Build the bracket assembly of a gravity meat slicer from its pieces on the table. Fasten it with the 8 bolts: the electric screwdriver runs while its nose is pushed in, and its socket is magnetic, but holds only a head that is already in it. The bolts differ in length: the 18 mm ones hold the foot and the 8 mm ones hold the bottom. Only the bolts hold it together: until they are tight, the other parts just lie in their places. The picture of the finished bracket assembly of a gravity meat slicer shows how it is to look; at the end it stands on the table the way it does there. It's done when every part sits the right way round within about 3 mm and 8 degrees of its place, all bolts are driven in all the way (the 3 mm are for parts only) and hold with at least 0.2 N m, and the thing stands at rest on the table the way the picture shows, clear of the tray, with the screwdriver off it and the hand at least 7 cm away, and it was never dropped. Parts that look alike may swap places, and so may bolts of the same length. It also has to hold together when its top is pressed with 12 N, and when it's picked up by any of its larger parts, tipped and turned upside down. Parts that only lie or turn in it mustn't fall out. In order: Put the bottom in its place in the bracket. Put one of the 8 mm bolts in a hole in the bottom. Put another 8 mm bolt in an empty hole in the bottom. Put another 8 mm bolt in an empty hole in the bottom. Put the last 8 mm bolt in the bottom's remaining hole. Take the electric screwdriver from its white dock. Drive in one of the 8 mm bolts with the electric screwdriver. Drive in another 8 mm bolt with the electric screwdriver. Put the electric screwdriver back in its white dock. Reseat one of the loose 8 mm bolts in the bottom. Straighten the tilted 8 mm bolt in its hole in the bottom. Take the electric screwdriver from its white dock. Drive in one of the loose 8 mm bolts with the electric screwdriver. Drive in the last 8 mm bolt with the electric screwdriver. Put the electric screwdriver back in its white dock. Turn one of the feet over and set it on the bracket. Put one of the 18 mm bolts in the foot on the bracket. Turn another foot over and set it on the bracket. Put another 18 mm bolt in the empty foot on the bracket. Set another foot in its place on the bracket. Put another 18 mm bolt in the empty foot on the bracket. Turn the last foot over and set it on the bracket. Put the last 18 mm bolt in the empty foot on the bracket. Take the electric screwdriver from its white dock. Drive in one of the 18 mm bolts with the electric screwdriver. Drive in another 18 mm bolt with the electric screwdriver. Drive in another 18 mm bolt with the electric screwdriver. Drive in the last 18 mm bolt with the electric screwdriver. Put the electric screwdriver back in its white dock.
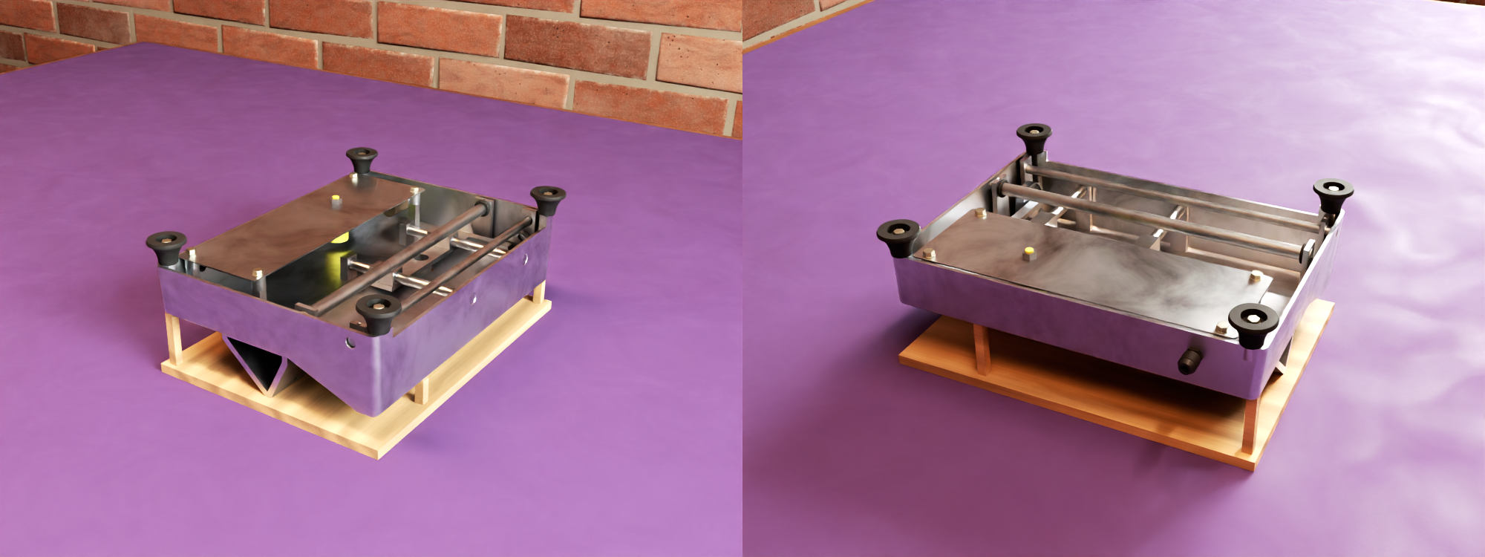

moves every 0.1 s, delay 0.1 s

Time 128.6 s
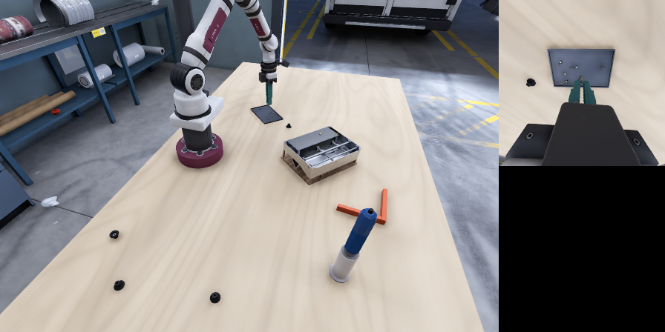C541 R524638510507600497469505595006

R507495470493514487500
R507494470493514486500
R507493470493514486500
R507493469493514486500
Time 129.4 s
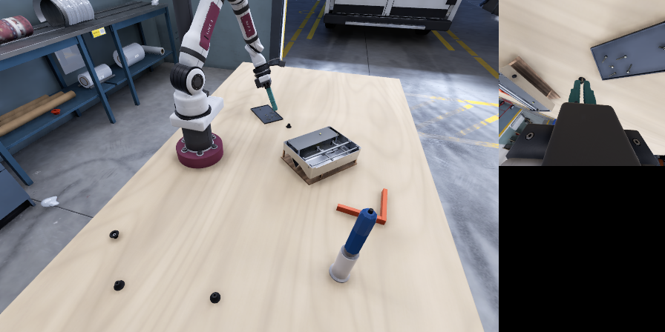C541 R529632485537589472513525596006

R508492469493514486500
R507492469493514486500
R506492469493514486500
R505492469493514486500
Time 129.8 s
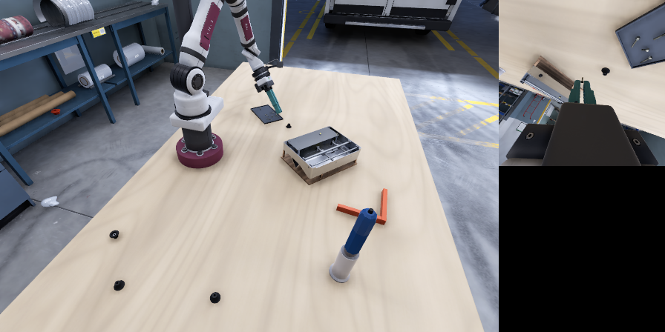C541 R532629472546578457537528589006

R505491468493515486500
R505491468493515486500
R505492469493514486500
R505493470493514486500
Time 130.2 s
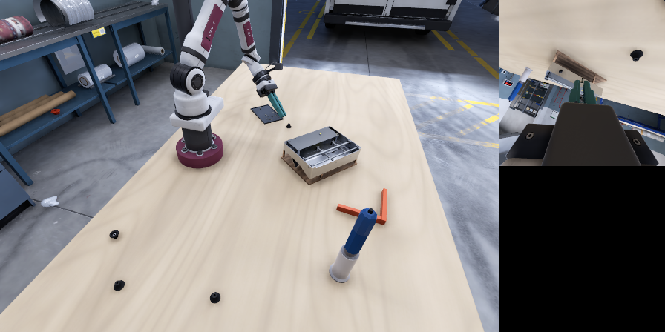C541 R534625459549564441559526576006

R504493470493514486500
R504493469493514486500
R503493469493514486500
R502493470494514486500
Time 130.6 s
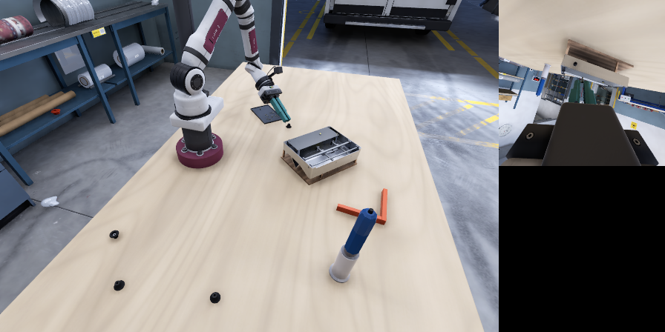C541 R536622446546549426578518560006

R501492471494514486500
R501492472493514487500
R501495474494513488500
R501503479495510490500
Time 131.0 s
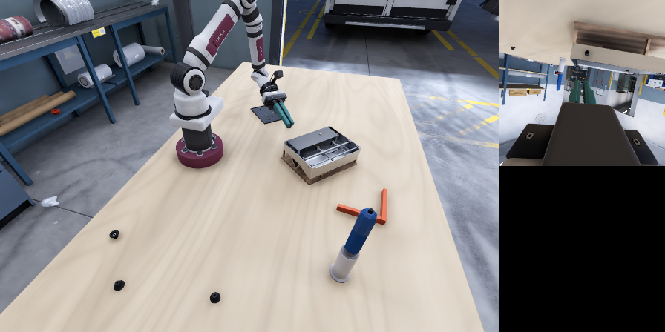C541 R537619434538534414590506543006

R501509486496506493500
R501512492498503497500
R501512497
R501510500
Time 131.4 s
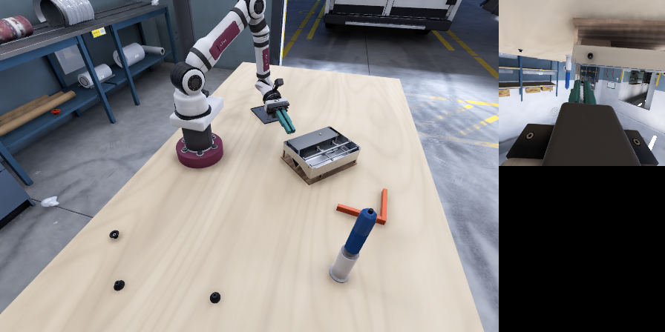C541 R537623429533528410594500535006

R500508501
R500505501500500500500
R500504500
R500503499
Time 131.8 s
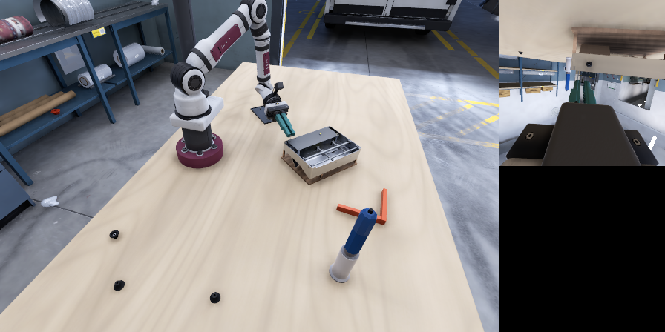C541 R537625429533527410594500535006

R500502499
R500501500
hold
R500501500
hold
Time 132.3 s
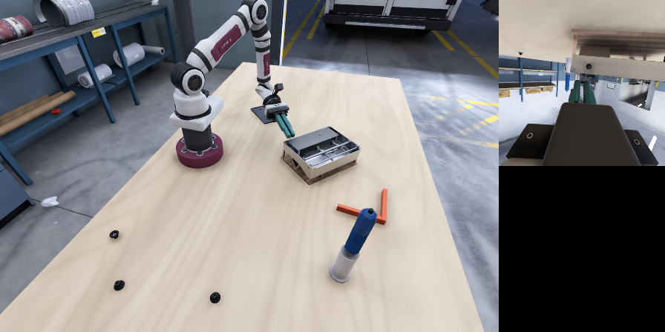C541 R537626429533528410594500535006

hold
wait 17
R500501499
R500502499
R500502499
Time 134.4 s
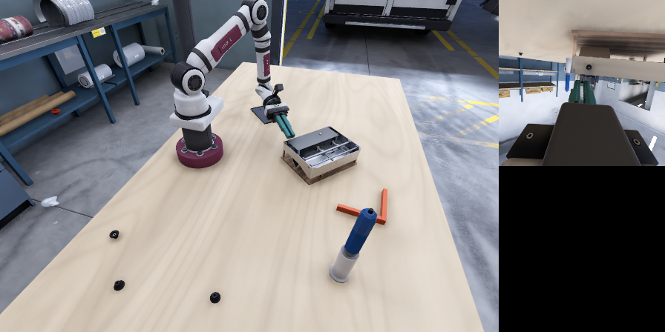C541 R537627428533528410594500535006

R500502500
R500502500
hold
hold
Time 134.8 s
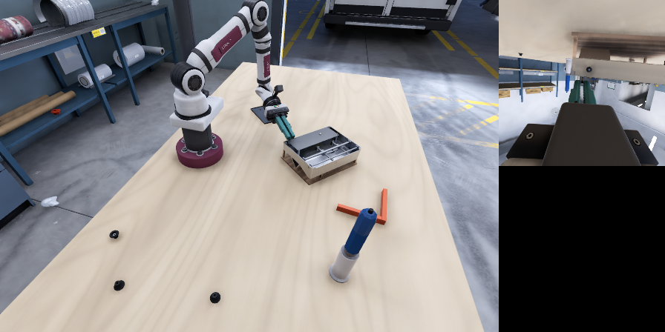C541 R537628428533527410594500535006

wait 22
R500500499
hold
hold
R500501500
hold
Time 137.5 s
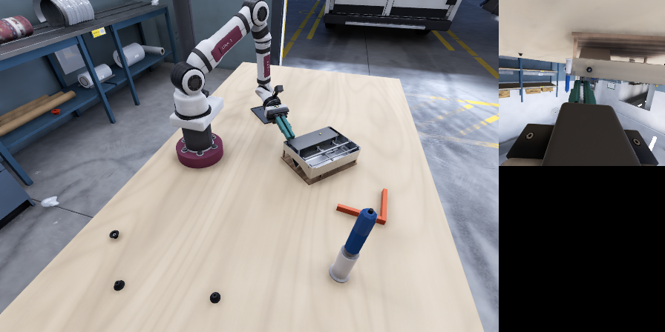C541 R537628428533528410594500535006

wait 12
R500499500
hold
hold
hold
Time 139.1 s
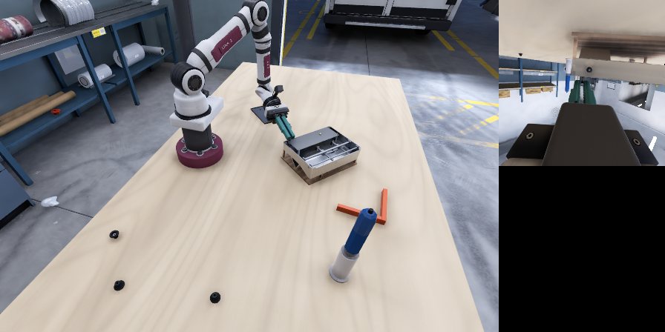C541 R537628428533528410594500535006

R500499500
hold
hold
R500500501
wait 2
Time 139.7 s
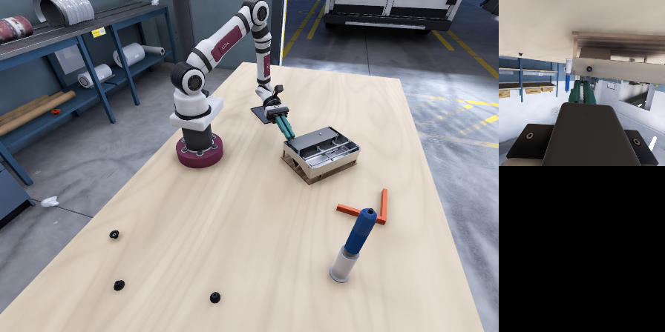C541 R537627428533528410594500535006

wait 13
R500500499
hold
hold
hold
R500500499
hold
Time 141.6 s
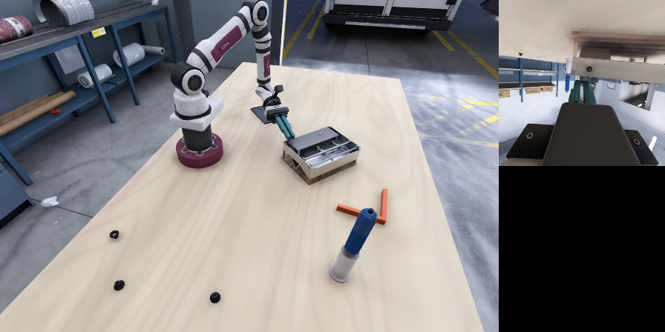C541 R537627428533528410594500535006

hold
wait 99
R500500501
hold
hold
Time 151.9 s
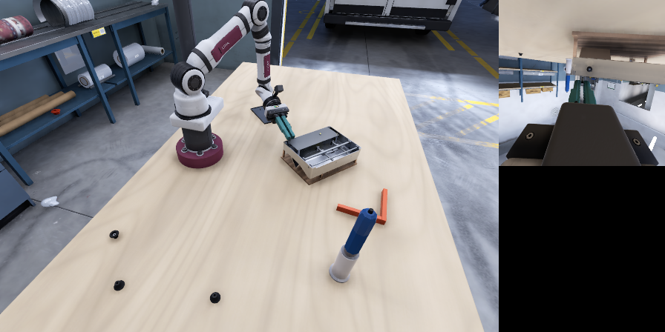C541 R537627428533528410594500535006

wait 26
R500501500
hold
hold
hold
R500501500
hold
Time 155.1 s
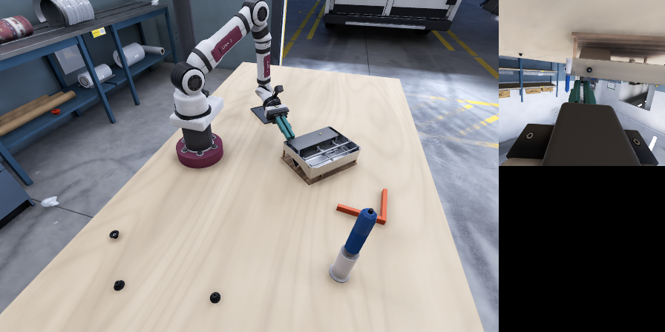C541 R537628428533528410594500535006

R500501500
hold
R500501500
hold
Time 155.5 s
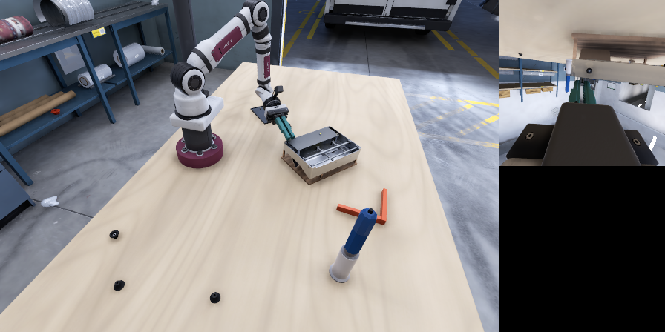C541 R537628428533528410594500535006

R500501500
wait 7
R500501500
hold
R500501500
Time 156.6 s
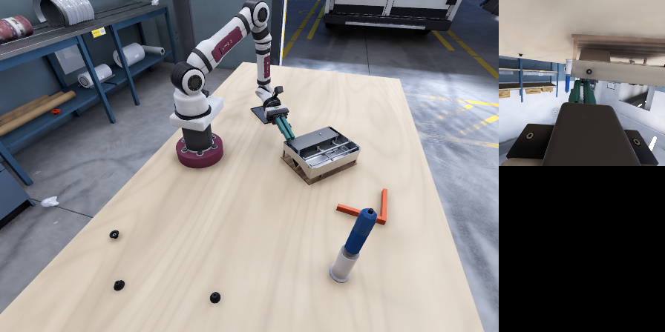C541 R537629428533528410594500535006

R500501500
hold
R500501500
hold
R500501500
hold
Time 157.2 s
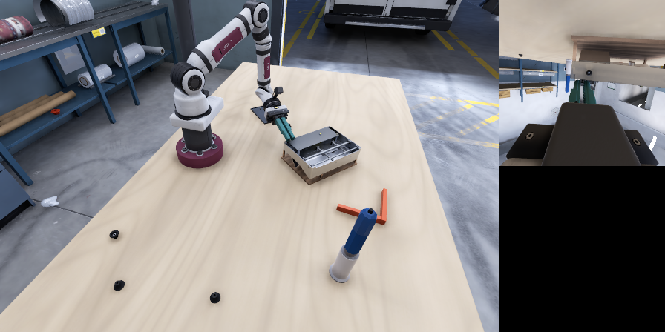C541 R537629428533527410594500535006

R500501501
hold
R500501501
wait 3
R501501501
hold
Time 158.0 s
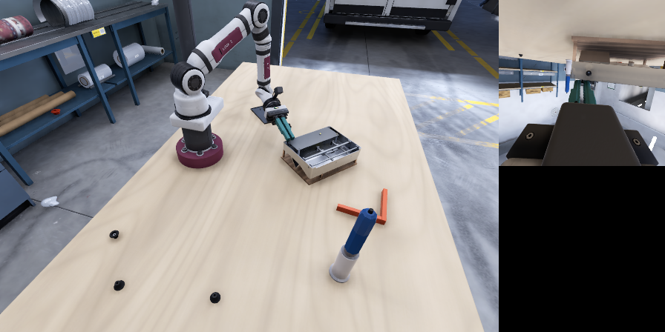C541 R537629428533527410594500535006

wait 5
R501501500
hold
hold
R501500500
hold
R501501500
hold
hold
hold
hold
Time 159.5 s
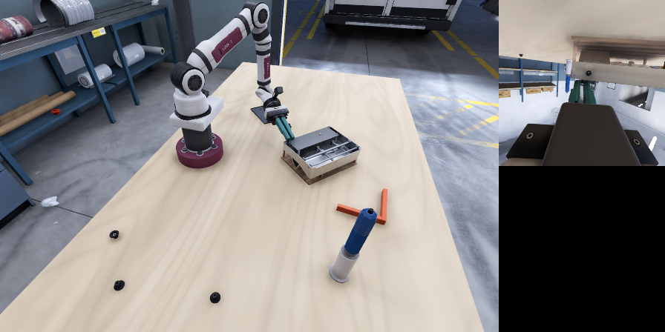C541 R537629428533527410594501535006

hold
hold
hold
hold
R500501500
hold
hold
hold
hold
R500500500
hold
hold
hold
hold
hold
hold
R500501500
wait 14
R500500500
R500500500500500500505
hold
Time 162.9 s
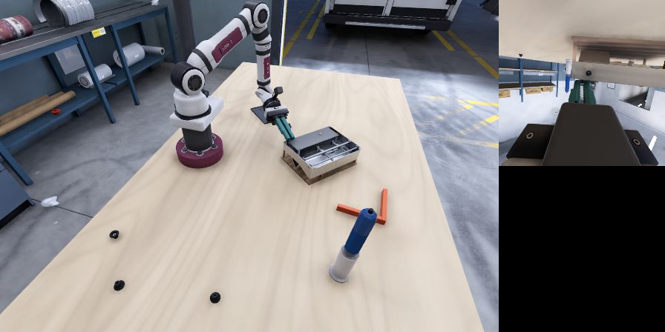C541 R537629428533527410594500535006

hold
hold
hold
hold
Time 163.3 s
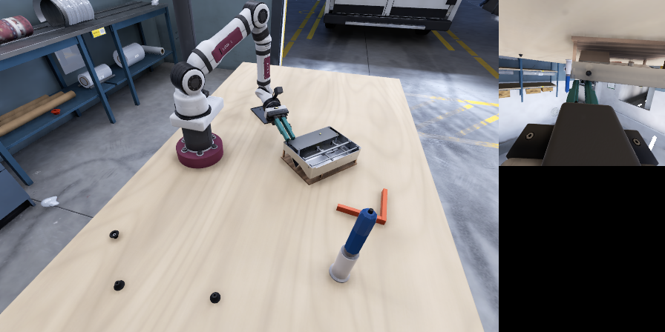C541 R537629428533527410594500535011

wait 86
R500499499
R499497499
R499495499
R500493500
R500489501501500499500
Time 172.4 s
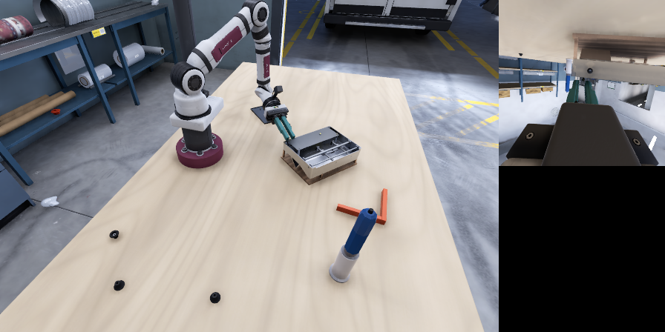C541 R537627428533527410594500535011

R500486502502501498509
R498491504503503495500
R497499505505505492500
R496504506508507489500
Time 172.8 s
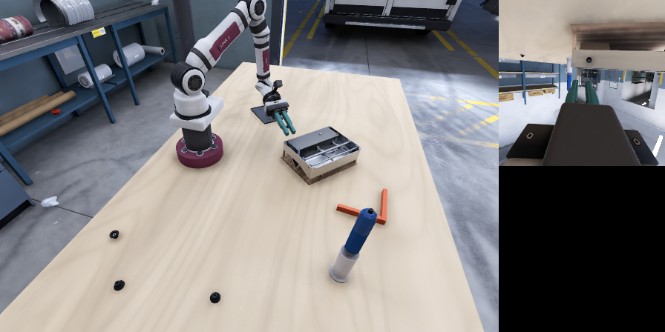C541 R537624429532529410594494532020

R496506508510508487500
R495506509510509486500
R495506508510509485500
R495507509511509486500
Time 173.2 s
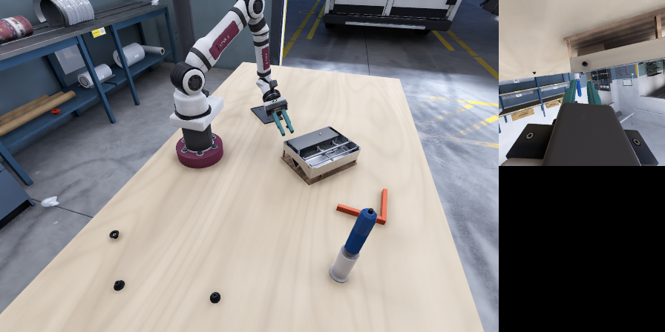C541 R534626433528536411594470517020

R494507511511510486500
R494506512510510486500
R495506512510510486500
R495507513510511486500
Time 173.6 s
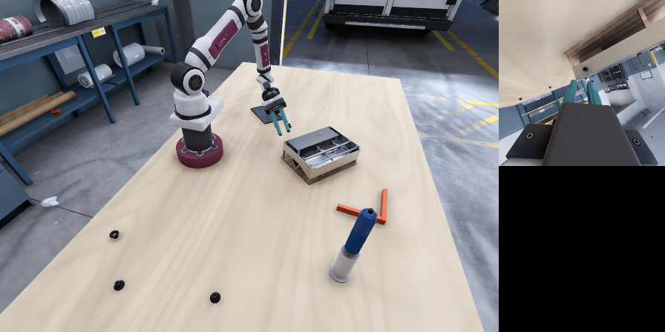C541 R532629438524544413586450498020

R495508514510511486500
R495508514510511487500
R495507513510511487500
R495507514510511487500
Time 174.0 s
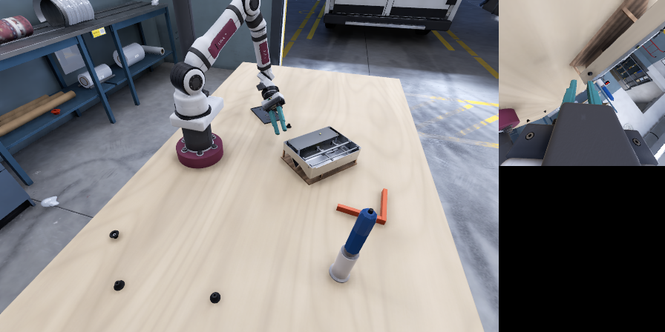C541 R530632443520551416575437479020

R495506514510512487500
R495506515510512488500
R495506515510512488500
R495506516510513488500
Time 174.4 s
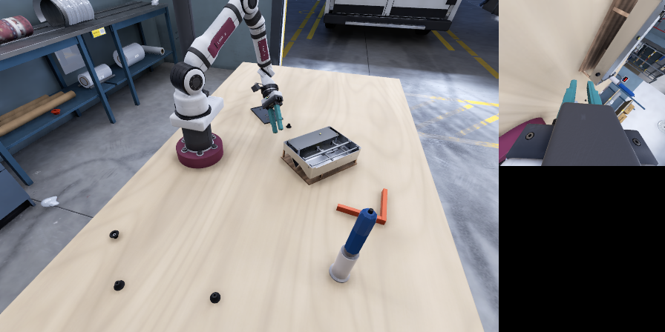C541 R528635450516559421556429458020

R495506517510513488500
R495507517510513488500
R495507517509513488500
R495506518509513489500
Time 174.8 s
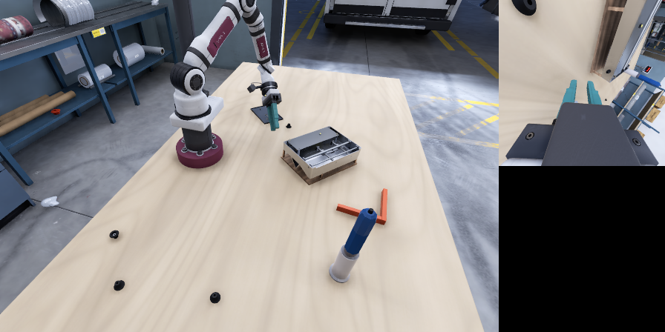C541 R526638457514567427533428440020

R495505518509514489500
R495505519510514489500
R495504520510514489500
R496504520509515490500
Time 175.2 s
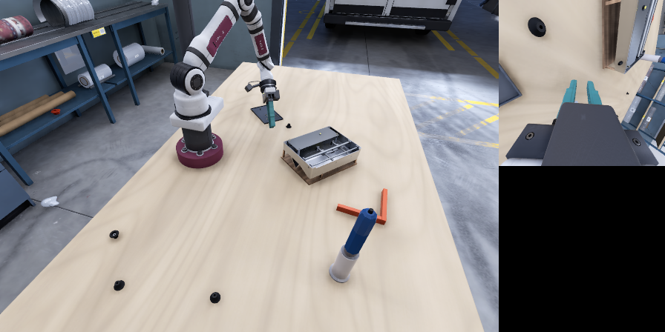C541 R524640465511574434508433426020

R496504520509515491500
R495504520509515491500
R495503520510515491500
R495502520510516491500
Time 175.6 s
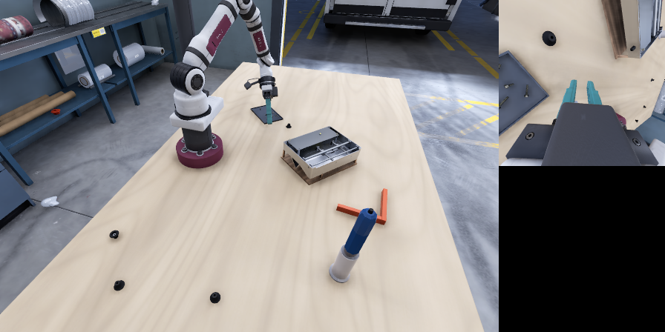C541 R522641473508581441482443420020

R495501520509516491500
R496501522509516492500
R497501523509516492500
R497500523509516493500
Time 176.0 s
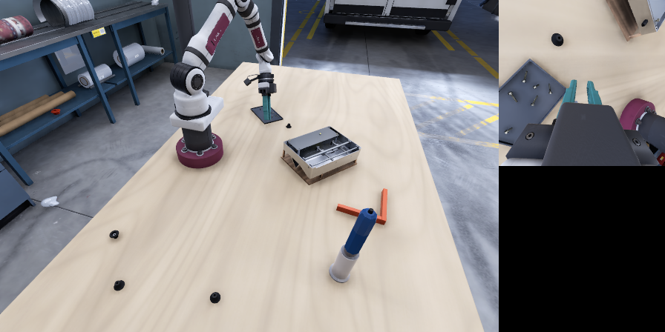C541 R520642482507587451457458420020

R496500523509516493500
R496501523509517493500
R496501523509517494500
R496500523509517495500
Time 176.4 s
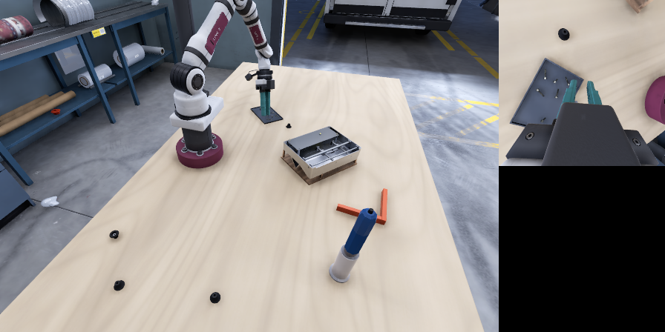C541 R519642492505592460435473429020

R496499524509517495500
R496498525509517495500
R495498525509517495500
R495497525509518496500
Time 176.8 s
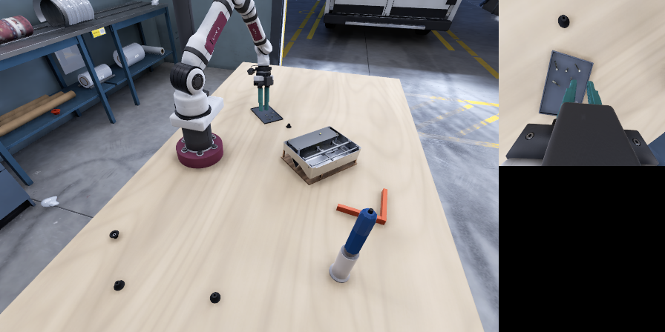C541 R517641504504596472415488448020

R496495524509518497500
R497494524509518497500
R497494524509518497500
R497496524508517498500
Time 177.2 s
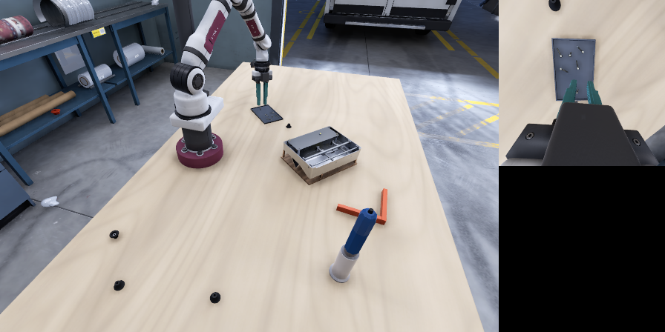C541 R516639512503598482405497468020

R497499522508515499500
R497506516506512499500
R498513510504508499500
R499516504503504500500
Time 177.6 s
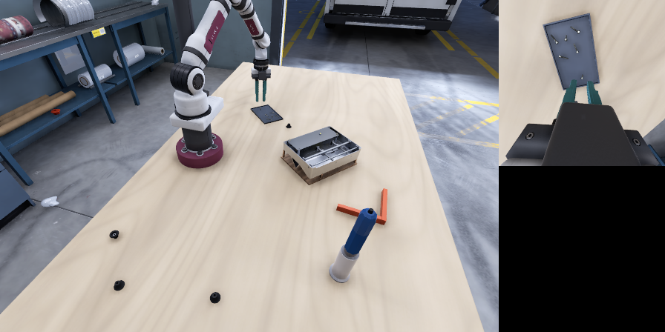C541 R514640520502600491401501488020

R500514502
R500511500
R500507499
R500505499
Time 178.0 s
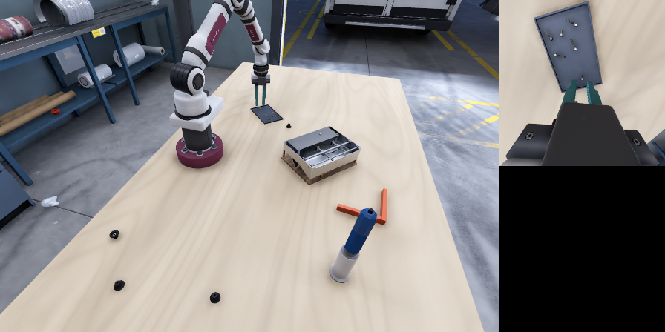C541 R514646521501600493400501490020

R501504500
hold
R500501500
R500501501
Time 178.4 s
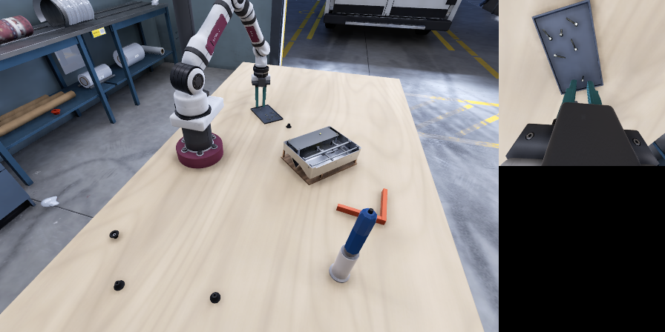C541 R514647521501600493400501490020

R500501501
hold
R499500500
hold
hold
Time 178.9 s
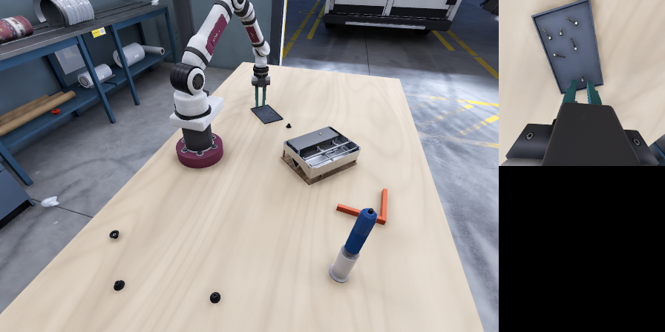C541 R514647521501600493400501490020

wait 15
R500501500500501500494
R501501500500502500500
R501502500500503499500
R501502499500503499496
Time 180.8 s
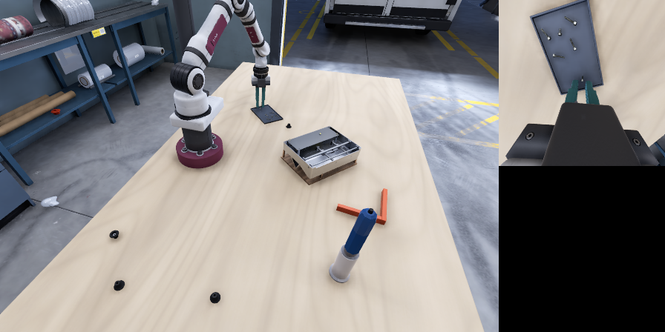C541 R514648521501600493400501492014

R500503499500502500500
R500503500
R500503500
hold
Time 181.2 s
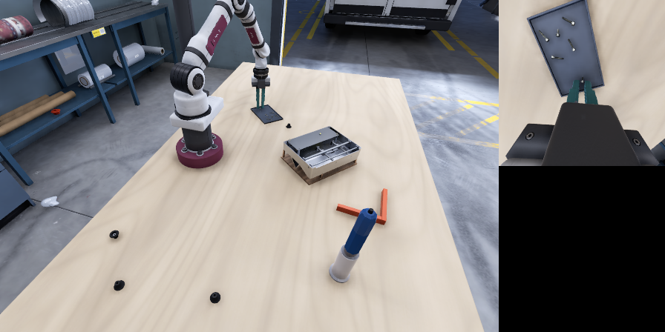C541 R514649521502600493400501494010

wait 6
R499501500
hold
R499501500
R500501500
